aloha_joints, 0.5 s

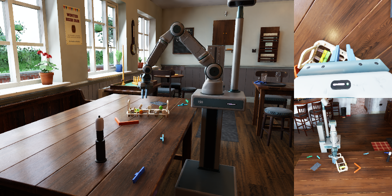R joints 81 37 -3 112 -18 24 -117, 88 -507 117, -13 -16 -98, -76 65 0, 20. Torso joints 539. Base. Camera 1695 92 444, -92 -33 -19, -34 94 0
[1.411, 0.638, -0.047, 1.948, -0.306, 0.425, -2.043, 0.18, 0.539, 0.000, 0.000, 0.000]

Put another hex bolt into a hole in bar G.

[1.556, 0.685, -0.067, 1.810, -0.043, 0.623, -1.818, 0.15, 0.539, 0.000, 0.000, 0.000]
